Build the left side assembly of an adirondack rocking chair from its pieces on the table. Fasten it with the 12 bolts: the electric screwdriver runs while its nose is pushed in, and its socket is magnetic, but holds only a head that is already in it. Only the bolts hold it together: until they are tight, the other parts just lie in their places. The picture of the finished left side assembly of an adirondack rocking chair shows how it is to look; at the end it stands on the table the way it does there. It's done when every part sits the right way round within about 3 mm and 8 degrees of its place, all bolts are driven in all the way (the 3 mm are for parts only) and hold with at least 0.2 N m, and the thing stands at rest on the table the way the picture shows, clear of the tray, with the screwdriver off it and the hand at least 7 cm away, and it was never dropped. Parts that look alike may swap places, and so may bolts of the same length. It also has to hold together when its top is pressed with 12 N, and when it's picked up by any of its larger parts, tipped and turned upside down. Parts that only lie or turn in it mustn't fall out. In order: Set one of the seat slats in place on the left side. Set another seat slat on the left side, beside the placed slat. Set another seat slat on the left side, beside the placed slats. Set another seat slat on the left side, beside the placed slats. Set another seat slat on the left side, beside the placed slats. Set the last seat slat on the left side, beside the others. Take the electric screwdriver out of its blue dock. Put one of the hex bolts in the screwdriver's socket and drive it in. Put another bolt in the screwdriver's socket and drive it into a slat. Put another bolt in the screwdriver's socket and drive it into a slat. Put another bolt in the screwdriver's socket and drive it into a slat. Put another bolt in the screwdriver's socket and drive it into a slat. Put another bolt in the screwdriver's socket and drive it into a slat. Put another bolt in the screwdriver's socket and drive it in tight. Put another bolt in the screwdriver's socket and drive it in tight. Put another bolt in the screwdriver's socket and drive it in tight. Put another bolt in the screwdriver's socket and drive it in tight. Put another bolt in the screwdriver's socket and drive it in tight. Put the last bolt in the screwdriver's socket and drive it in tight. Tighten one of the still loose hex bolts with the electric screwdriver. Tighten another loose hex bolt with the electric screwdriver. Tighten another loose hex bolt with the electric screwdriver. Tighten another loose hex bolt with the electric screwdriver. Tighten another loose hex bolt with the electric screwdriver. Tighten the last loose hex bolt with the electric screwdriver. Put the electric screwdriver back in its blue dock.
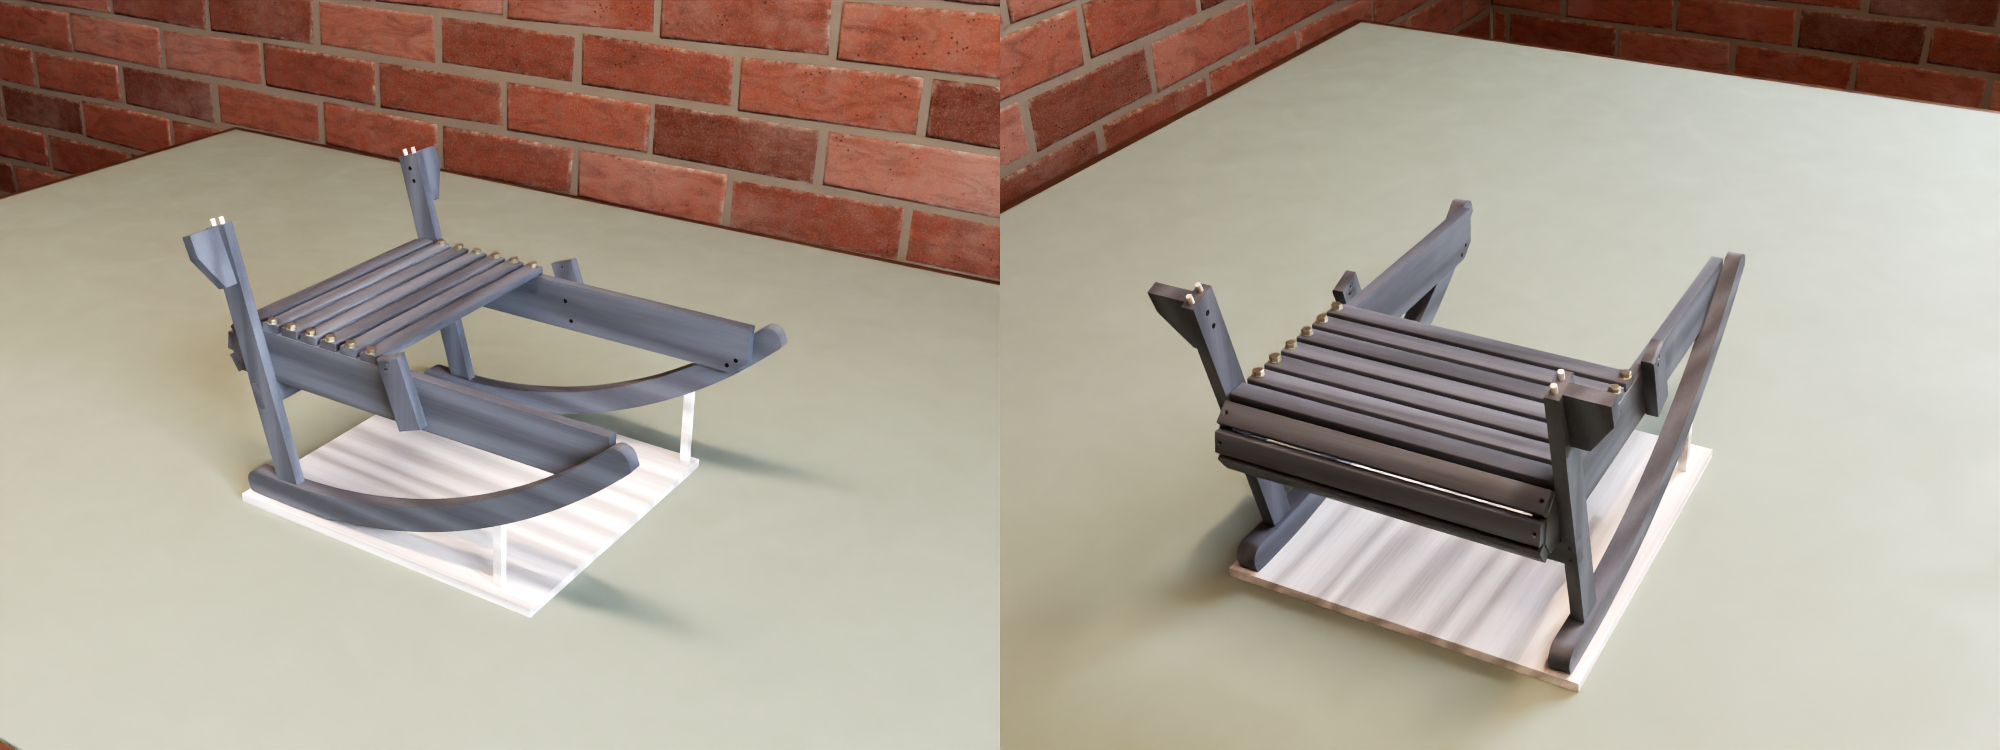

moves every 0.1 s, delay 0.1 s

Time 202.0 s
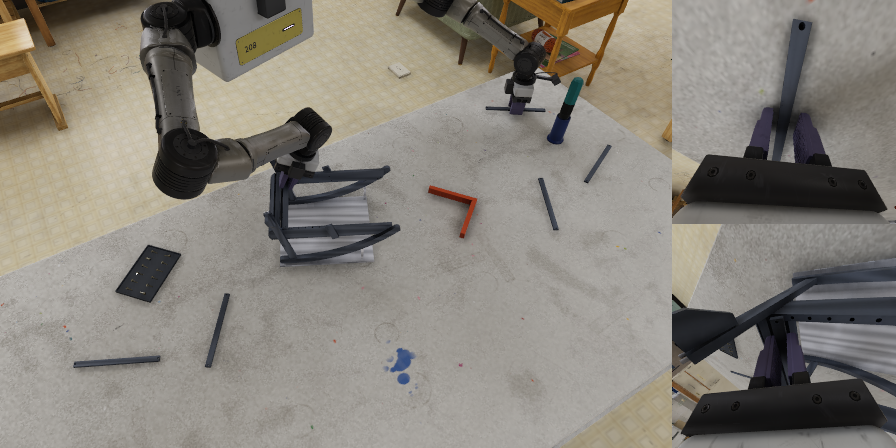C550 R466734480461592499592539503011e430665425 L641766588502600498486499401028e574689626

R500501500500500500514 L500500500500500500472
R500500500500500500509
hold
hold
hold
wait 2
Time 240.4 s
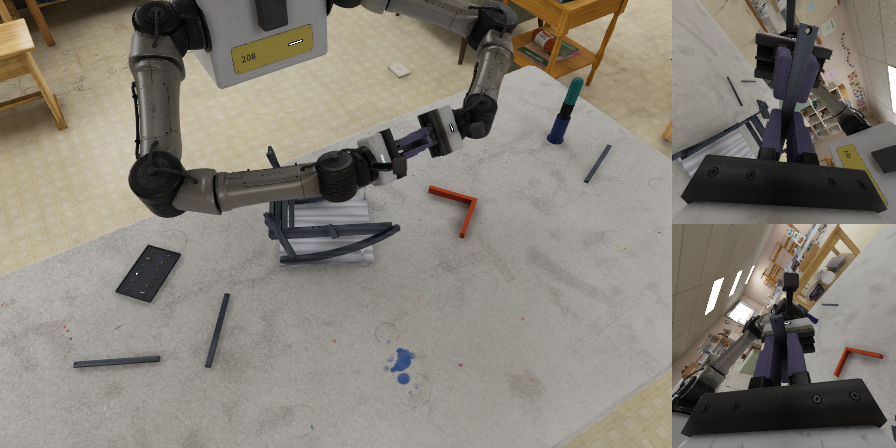C550 R540672447588499548534571439011e418676424 L534682453413499451466429562011e597676555

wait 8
L500500500499500500523
hold
hold
hold
hold
hold
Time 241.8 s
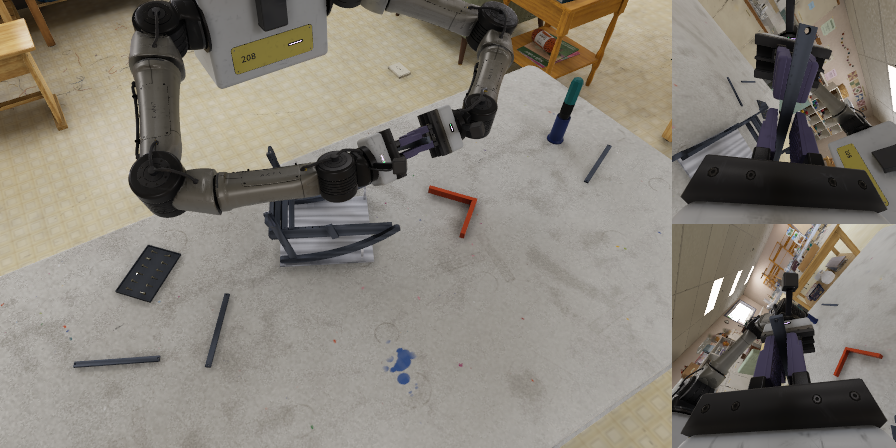C550 R540672447588500548534571439011e418676424 L534682453413499451466430563027e597676555

hold
hold
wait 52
R498500499 L502500501
R494500498499499500500 L506500503
R490501497497496500500 L513500506
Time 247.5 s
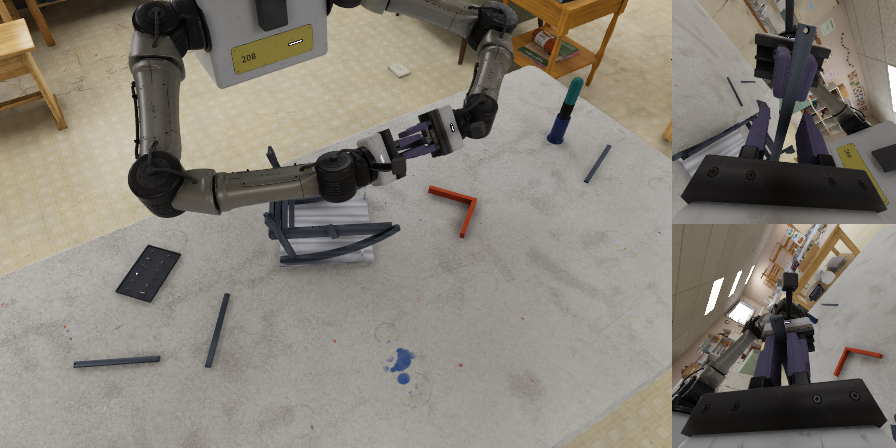C550 R539672446588500548534571439011e417676424 L535682454413499451466430563034e597676555

R488502497494493501500 L519501509
R487504500491489501500 L528503510e504494514
R485506503487484501500e500485496 L538506511
R484509507483480502500 L544508510
R485510509481479502500 L546510508
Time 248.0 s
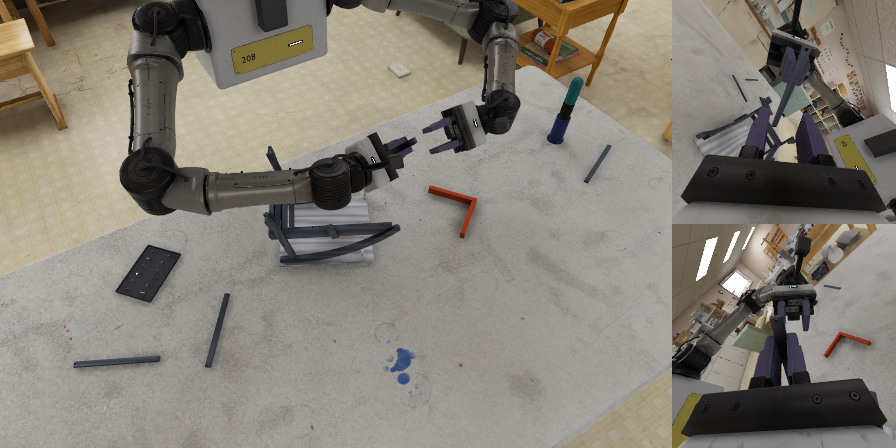C550 R531675446576511564546561435011e415672422 L550683459413499451466430563034e598674562

R484513513480477503500 L540510506
R483514515480476503500 L532508504
R481516516480476504500 L523507502
R480518516480477504500 L515505501
R479519516480477504500 L508503501
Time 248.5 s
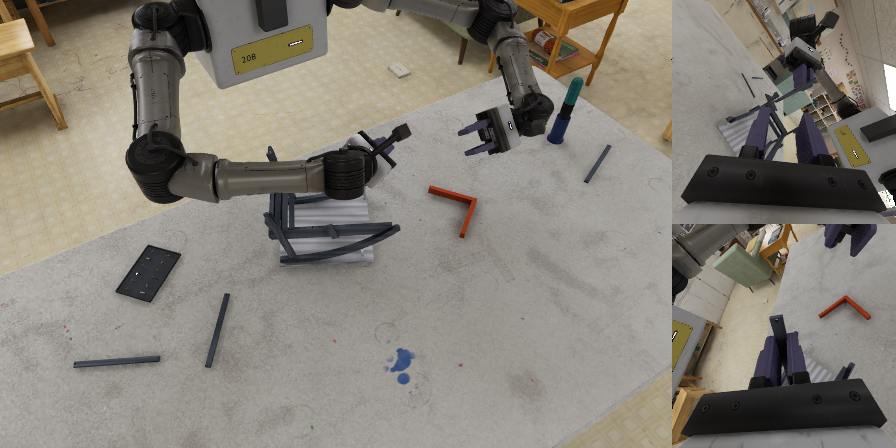C550 R521684455538546580573539443011e422661421 L569688461413498451466430563034e598675564

R477520518479476504500
R476520519478476505500
R474521519478477506500e512477502
R473521519479477506500 Le501498500
R474522519480478505500e513481503
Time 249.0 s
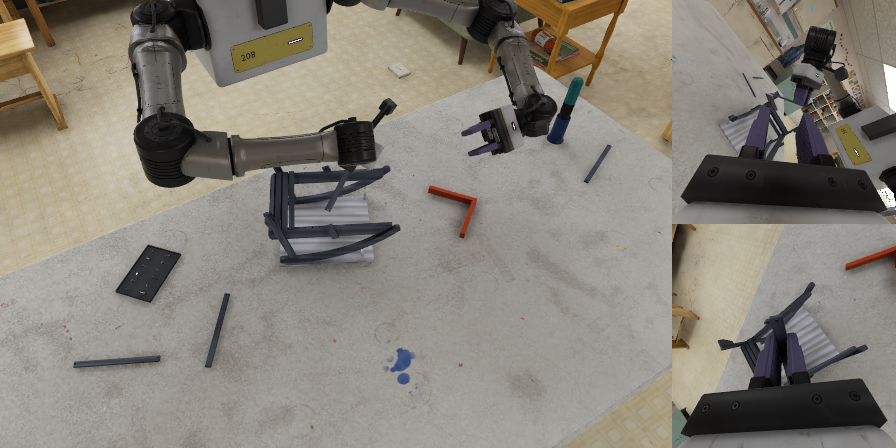C550 R507695465499578563590528467011e428651422 L570688461413498451466430563034e598674564

R473523519480479506500
R472521520479478507500 L500498500500500500500
R471524520479479507500
R471523519480480507500
R471526516482483507500e523490510
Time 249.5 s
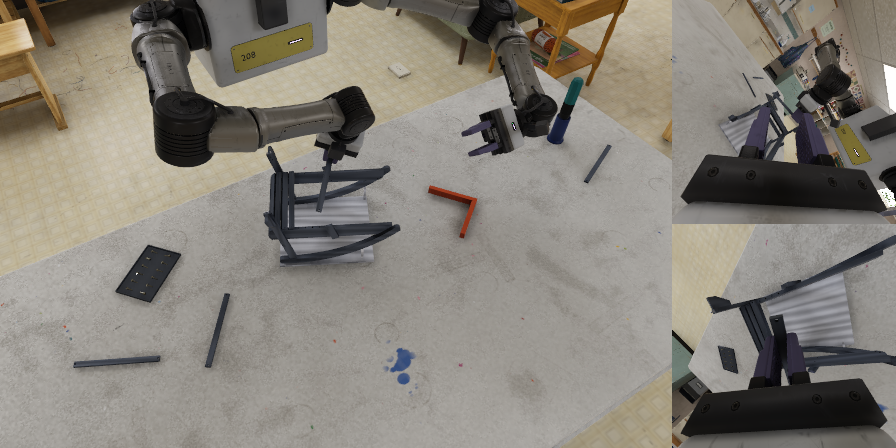C550 R492708475470593522595532493011e438642425 L570688461413498451466430563034e598674564

R472529514485486506500
R476526510489489504500
R481522507493493502500
R487518504496497501500
R492513501
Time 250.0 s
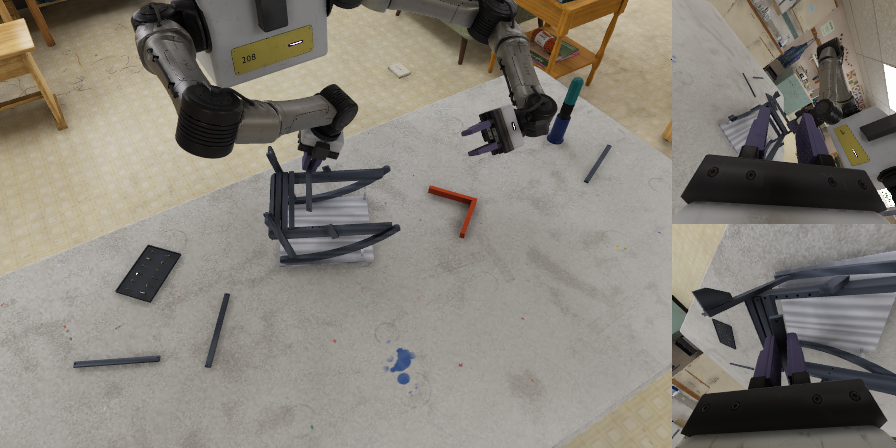C550 R480721480462593498593538503011e446644429 L570688461413498451466430563034e598675564

R496507500
hold
R500501500
hold
R500500500
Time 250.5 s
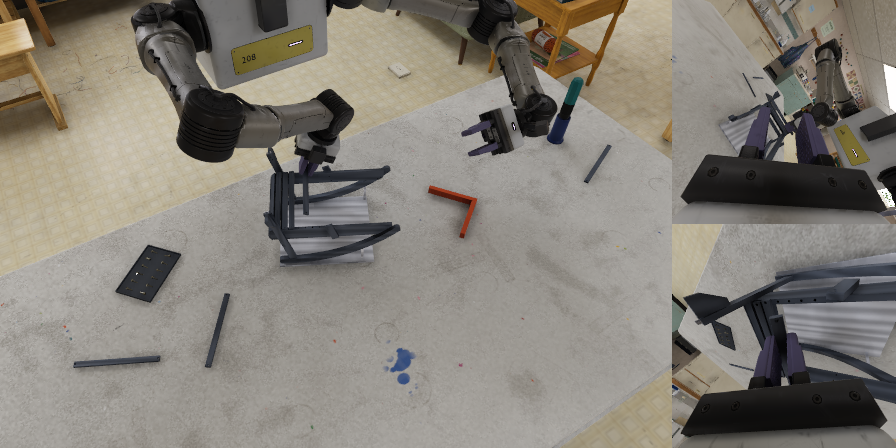C550 R479723480462593498593538503011e445645428 L570688461413498451466430563034e598675564

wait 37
R499501499
R498504499
R495508500500499500500
R492511500
R491513499500500501500
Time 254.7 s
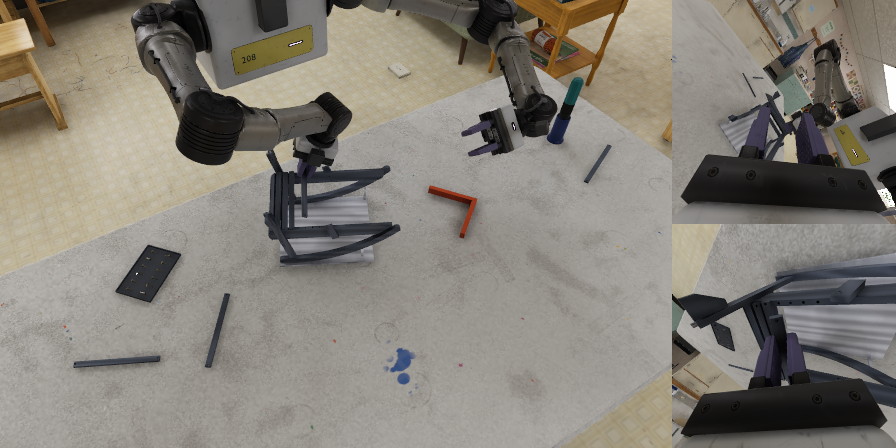C550 R477727480462593498592538504011e444647428 L570688461413498451466430563034e598675564

R492514499
R495513500
R496510501
R498507500e501502500
R498506500
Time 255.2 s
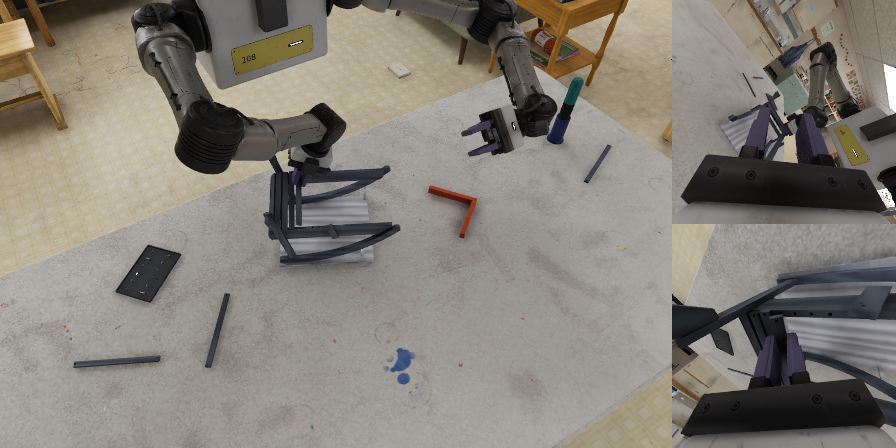C550 R474733480461592498592539503011e444651428 L570688461413498451466430563034e598675564

R499504500
R500503500
R501502500
R501502500
hold
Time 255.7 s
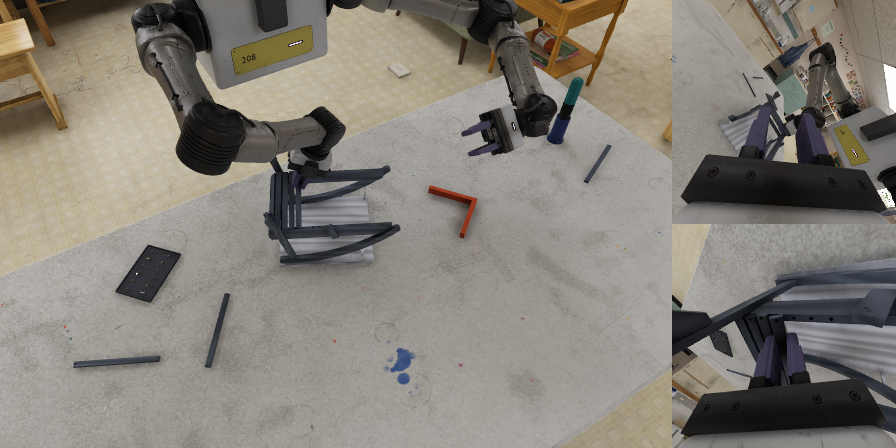C550 R474734480461592498592539504011e444652428 L570688461413498451466430563034e598675564

R500501500500500500514
R500501500500500500509
hold
hold
hold
hold
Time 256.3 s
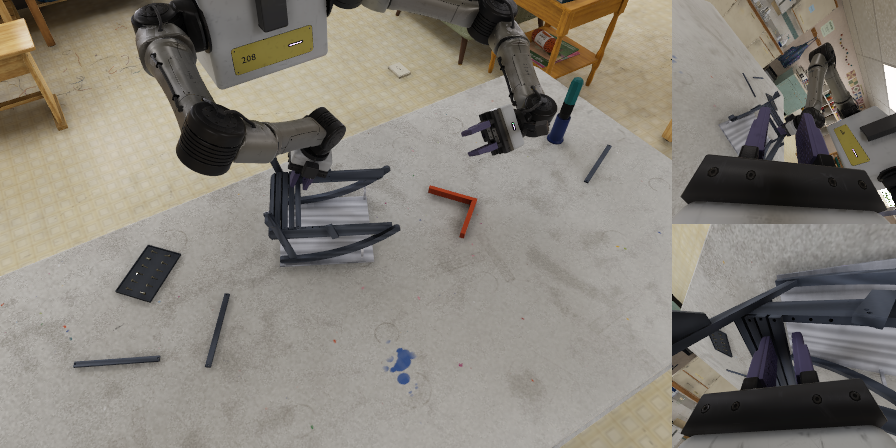C550 R474735480461592498592539504020e444652428 L570688461413498451466430563034e598675564

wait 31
R501499500
R502497500
R503492500
R504486499
R506481497
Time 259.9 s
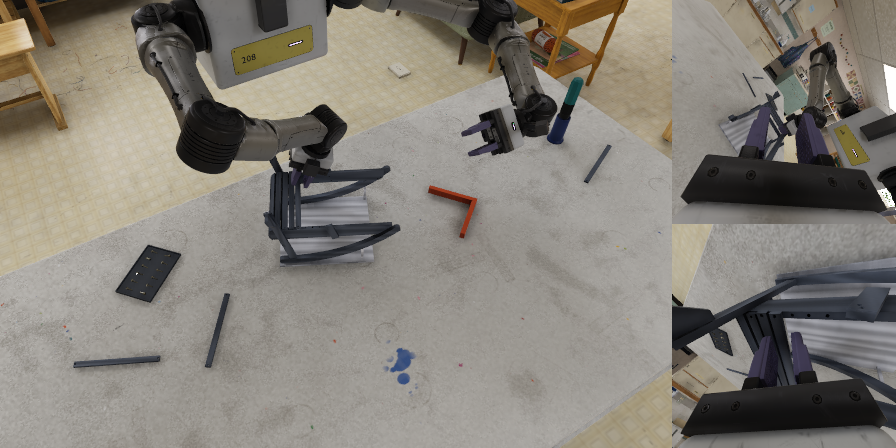C550 R475732480461592498592539504020e444651428 L570688461413498451466430563034e598675564

R509477493501500499524
R512478486502501498500
R513482477503502497500
R513492467503502496500
R513500459503502495500e478498492
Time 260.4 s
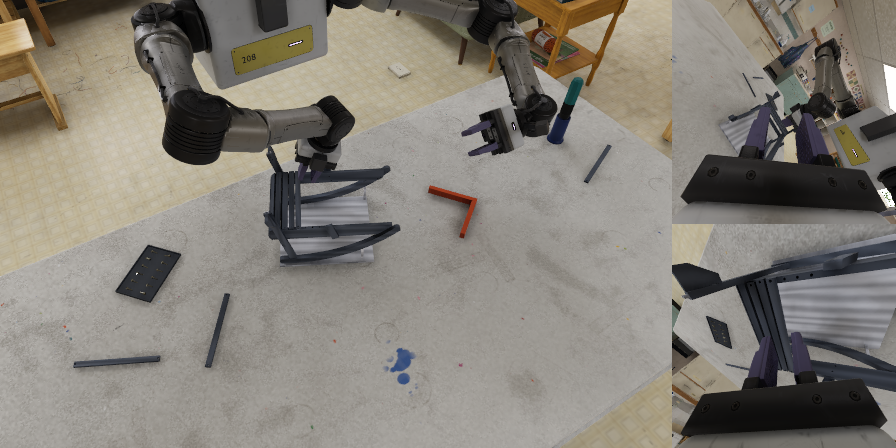C550 R481721470466594503594534503027e437644425 L570688461413498451466430563034e598675564

R511506454504503494500
R509509451504503493500
R505511450503503493500
R503511450502503493500
R499512451501503493500
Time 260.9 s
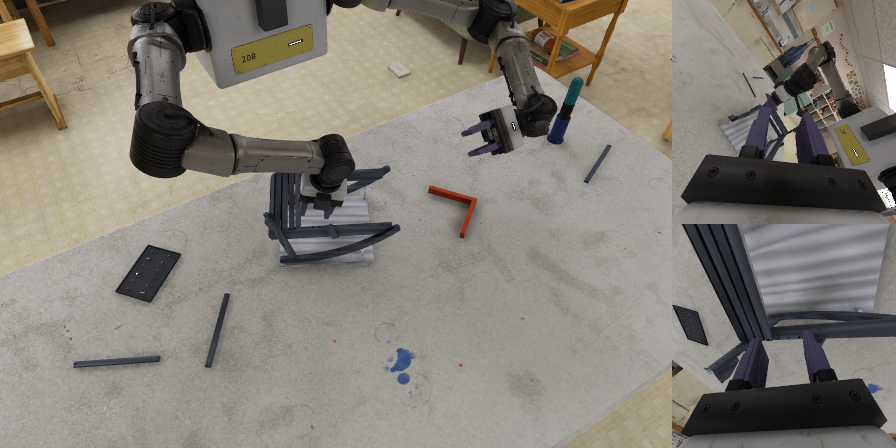C550 R485725446476597510597524500044e426647422 L570688461413498451466430563034e598674564

R494512452500502493500
R488511455500502494500e476505497
R483511459500503494500 Le500501500
R478512462499503494500e471505498
R472512464498502495500
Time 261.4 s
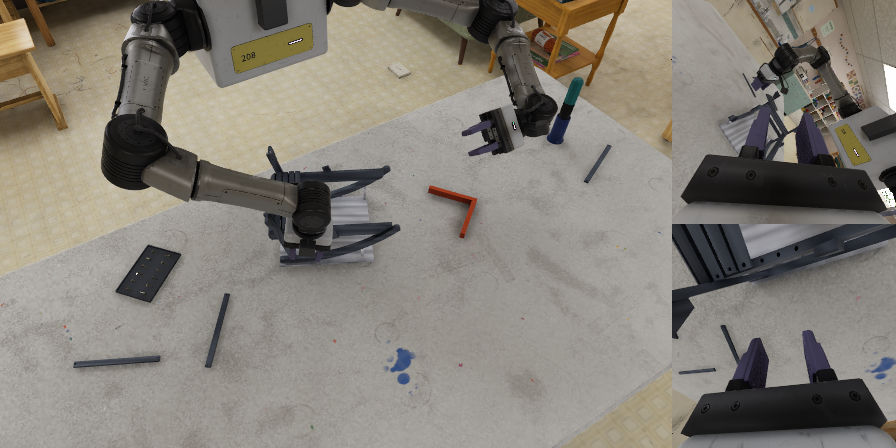C550 R479732421488599512599512495044e412652420 L570689461413498451466430563034e598674564

R467510467497502495500
R463513470497502495500
R459512475497501496500
R456510478497501497500
R454509481496502498500
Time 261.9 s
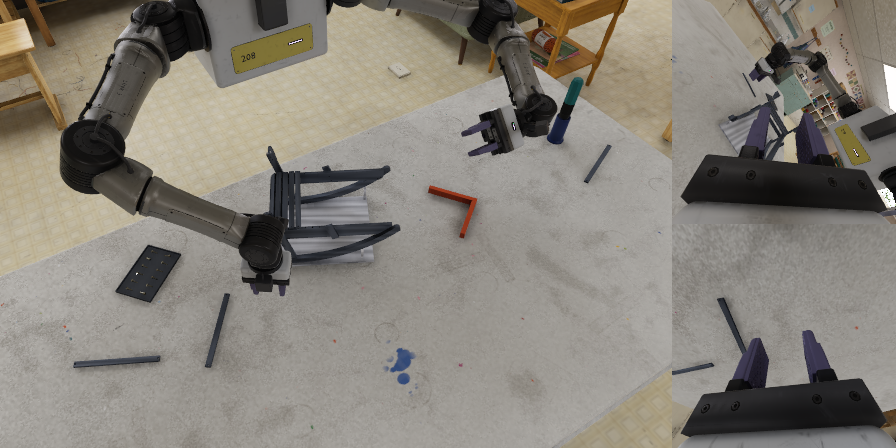C550 R457739403497600507600503492044e389655421 L570688461413498451466430563034e598674564

R453510484496502498500e461499509
R454512489497501499500
R458512492497501499500
R466513494497501499500
R475514496498500500500
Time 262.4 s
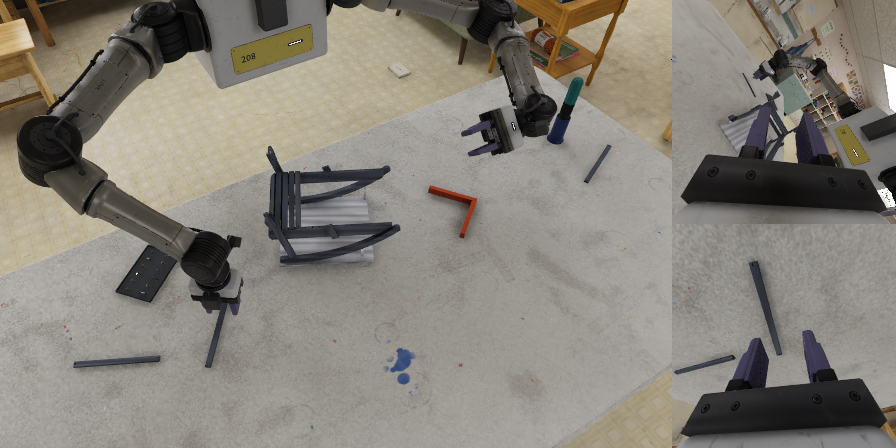C550 R433745397500600501599500490044e370656426 L570688461413498451466430563034e598674564

R485512498499500500500
R493509499
R498505500
R500502500
hold
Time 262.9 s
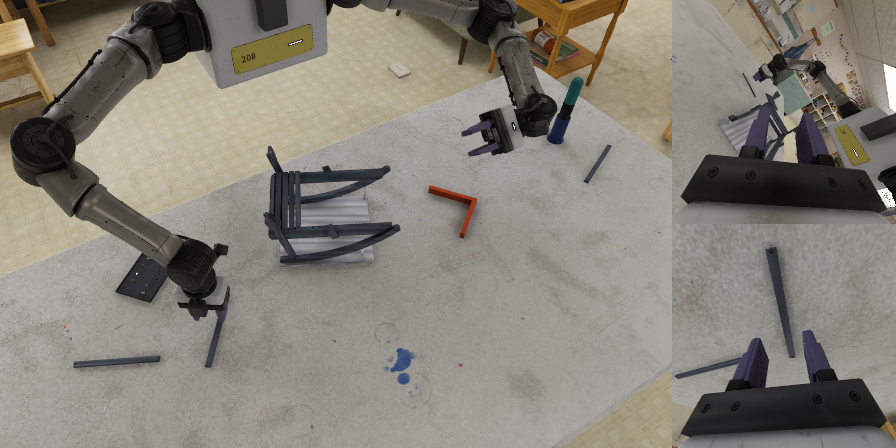C550 R429749396500600500599500490044e368658427 L570688461413498451466430563034e598674564

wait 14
R500501500500500500484
R500504500
R500509500
R501516500
R502520500
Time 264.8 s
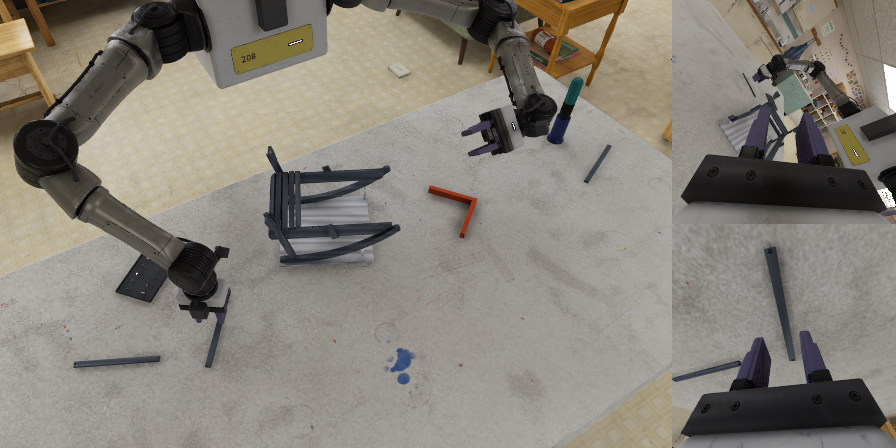C550 R429753396500600500599500490029e370660427 L570688461413498451466430563034e598674564

R501521501
R500519500
R500516500e508506498
R500513500
R500511500
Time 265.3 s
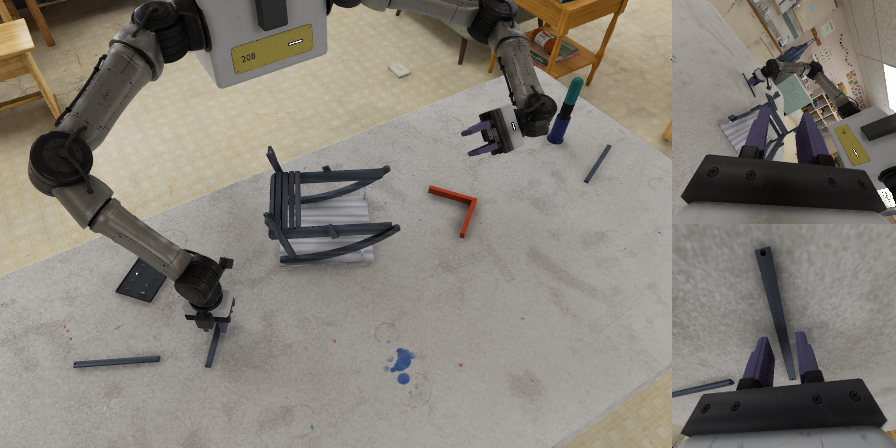C550 R429763397500600500599500490028e374665426 L570688461413498451466430563034e598674564

R500509500
R500506500
R499504500
hold
hold
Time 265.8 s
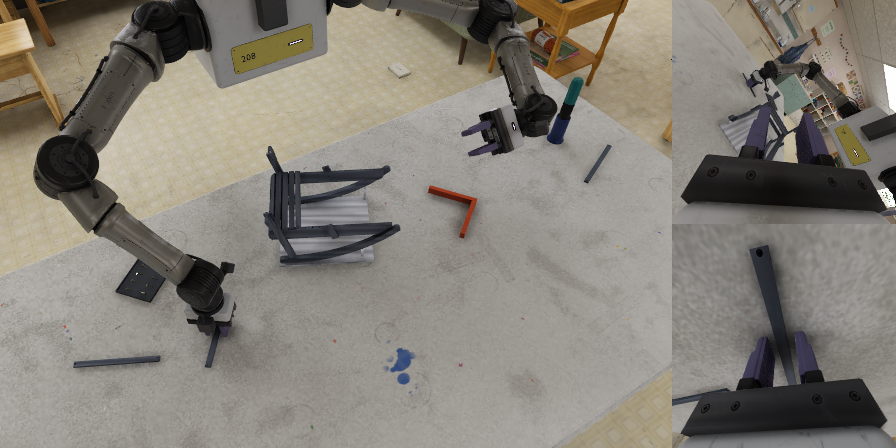C550 R429766397500600500599500490028e375666426 L570688461413498451466430563034e598674564

R500500500499500500472
hold
hold
hold
hold
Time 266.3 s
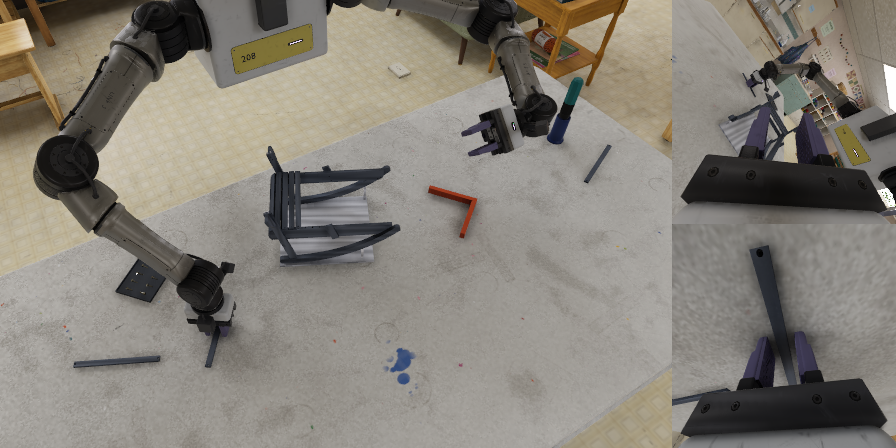C550 R429766397500600499599500490019e375666426 L570688461413498451466430563034e598674564

hold
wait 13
L500500500500500500505
R500498500 L497499499
R500496501 L492497496
R500490501 L485493492
